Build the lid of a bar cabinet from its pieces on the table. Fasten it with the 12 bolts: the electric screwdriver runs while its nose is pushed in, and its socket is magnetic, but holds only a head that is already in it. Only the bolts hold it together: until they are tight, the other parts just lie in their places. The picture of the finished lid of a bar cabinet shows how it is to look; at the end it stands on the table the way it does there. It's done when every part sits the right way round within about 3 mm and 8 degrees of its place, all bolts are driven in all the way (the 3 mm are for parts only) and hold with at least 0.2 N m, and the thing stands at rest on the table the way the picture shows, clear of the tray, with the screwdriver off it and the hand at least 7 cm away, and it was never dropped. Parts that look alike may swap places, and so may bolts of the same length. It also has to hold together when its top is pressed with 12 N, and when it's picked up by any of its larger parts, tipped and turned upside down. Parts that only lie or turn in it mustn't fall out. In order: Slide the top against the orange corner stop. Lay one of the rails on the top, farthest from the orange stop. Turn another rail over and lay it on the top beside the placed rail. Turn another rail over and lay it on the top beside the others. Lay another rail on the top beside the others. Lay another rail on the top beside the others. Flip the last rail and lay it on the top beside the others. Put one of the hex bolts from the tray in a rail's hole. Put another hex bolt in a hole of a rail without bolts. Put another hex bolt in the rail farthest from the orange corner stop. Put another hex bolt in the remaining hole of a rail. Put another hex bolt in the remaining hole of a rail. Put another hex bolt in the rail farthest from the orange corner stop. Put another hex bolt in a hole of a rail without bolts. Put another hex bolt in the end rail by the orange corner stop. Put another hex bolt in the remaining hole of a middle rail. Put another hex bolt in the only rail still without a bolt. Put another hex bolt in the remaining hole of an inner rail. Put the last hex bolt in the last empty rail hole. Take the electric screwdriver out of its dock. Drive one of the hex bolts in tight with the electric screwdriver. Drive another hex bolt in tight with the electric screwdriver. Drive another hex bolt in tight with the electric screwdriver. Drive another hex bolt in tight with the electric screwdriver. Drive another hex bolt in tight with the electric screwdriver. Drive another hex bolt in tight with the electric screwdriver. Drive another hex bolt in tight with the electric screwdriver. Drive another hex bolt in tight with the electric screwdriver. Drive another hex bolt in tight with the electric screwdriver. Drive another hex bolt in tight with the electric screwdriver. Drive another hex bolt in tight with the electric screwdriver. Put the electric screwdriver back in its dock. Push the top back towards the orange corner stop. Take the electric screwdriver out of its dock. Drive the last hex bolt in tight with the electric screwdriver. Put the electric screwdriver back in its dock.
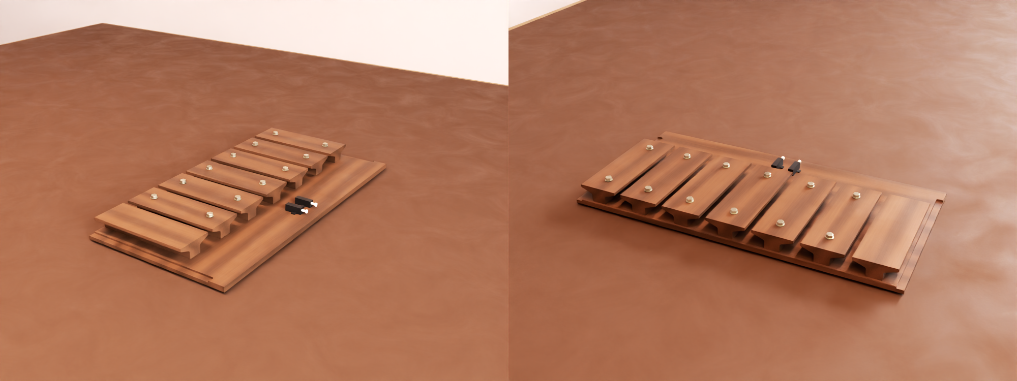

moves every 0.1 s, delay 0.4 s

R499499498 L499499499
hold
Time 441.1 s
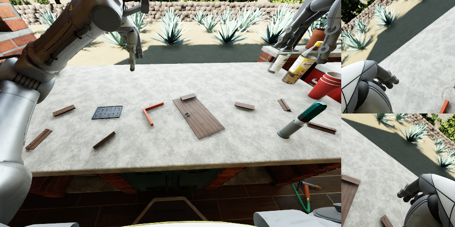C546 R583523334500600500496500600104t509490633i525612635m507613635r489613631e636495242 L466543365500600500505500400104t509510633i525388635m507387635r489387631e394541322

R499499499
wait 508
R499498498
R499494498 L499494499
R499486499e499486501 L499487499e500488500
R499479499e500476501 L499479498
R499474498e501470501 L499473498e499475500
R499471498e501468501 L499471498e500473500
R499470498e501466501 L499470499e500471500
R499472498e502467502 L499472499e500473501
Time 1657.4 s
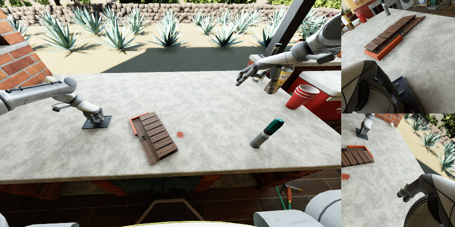C546 R587567356500600500421500562104t509490633i526612635m507612636r489543571e643509263 L387635360502599485400501495000t519455622i519443623m507453573r489455565e361550292

Lt499497499
Lt499497499
Lt499497499
Lt499497498
Lt499497498
Lt499497498
Lt499496499
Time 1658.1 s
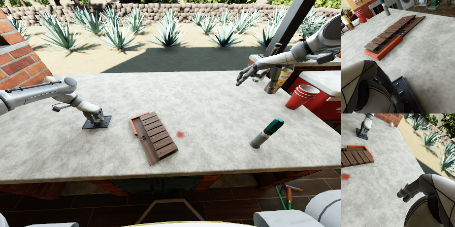C546 R587567356500600500421500562104t509490633i526612635m507612636r489543571e643509263 L387635360502599485400501495000t519455622i519443623m507453573r489455565e361550292

Lt499496499
Lt499496499
Lt499497498
Lt499497498
Lt499497498
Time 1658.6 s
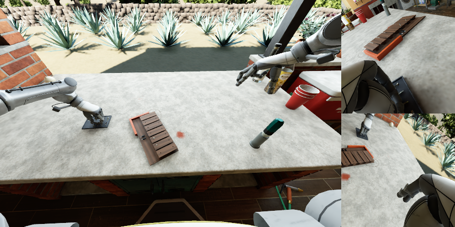C546 R587567356500600500421500561104t509490633i526612635m507612636r489543571e643509262 L387635360502599485400501495000t519455622i520443623m507453573r489455565e361550292

Lt499497499
Lt499497499
Lt499496499
Lt499497499
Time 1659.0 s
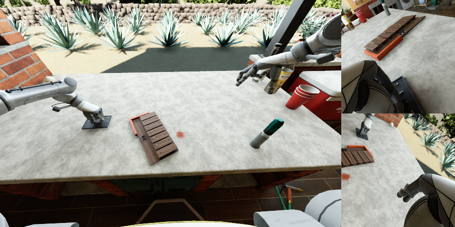C546 R587567356500600500421500562104t509490633i526612635m507612636r489543571e643509262 L387635360502599485400501495000t519455622i520443623m507453573r489455565e361550292

Lt499497498
Lt499497498
Lt499497498
Lt499497499
Lt499496499
L500496499t499497499
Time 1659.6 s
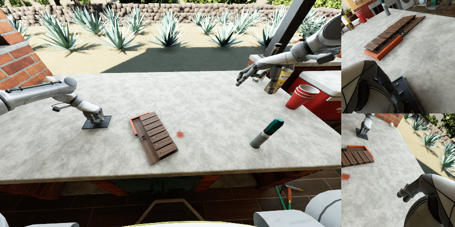C546 R587567356500600500421500562104t509490633i526612635m507612636r489543571e643509263 L387635360502599485400501495000t519455622i519443623m507453573r489455565e361550292

L500491498t499498499i500501500
L503485498498500502500t499498499m500500501r500500501
L507479497496500503500t499498499
L514477495494500505500t499498499m500500502
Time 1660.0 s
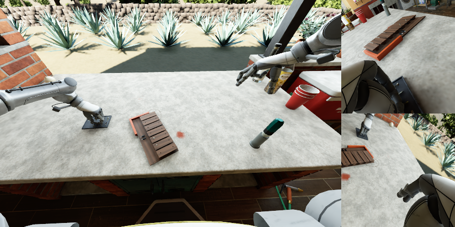C546 R587567356500600500421500561104t509490633i526612635m507612636r489543571e643509263 L387635360502599485400501495000t519455622i519443623m507453573r489455565e361550292

L522480492490499509500t499498499r500500501e509483511
L527484489487499511500t499499499
L528486488487499512500
L528487488488499514500m499500501r500501501
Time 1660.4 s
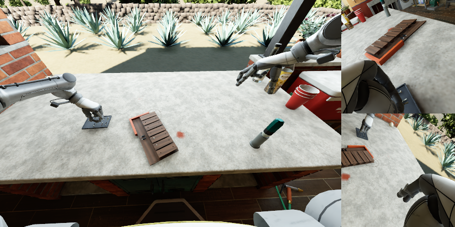C546 R587566356500600500421500562104t509490633i526612635m507612636r489543571e643509262 L389628359499598481400498495000t519455622i519442623m507453574r489455566e361546292

L528488487488498515500
L528488487489498515500m500500501e519486519
Re499501503 L529488488491498515500
L529490488493497517500
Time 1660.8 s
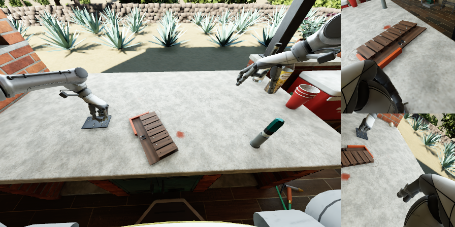C546 R587566356500600500421500562104t509490633i526612635m507612636r489543571e643509262 L400621354483591463402480496000t519455622i519443623m507453575r489455566e364539296

L528492487495497518500t499498500e522488518
L528493488498498518500t499498500
L527495487500498517500
L526496487501497517500
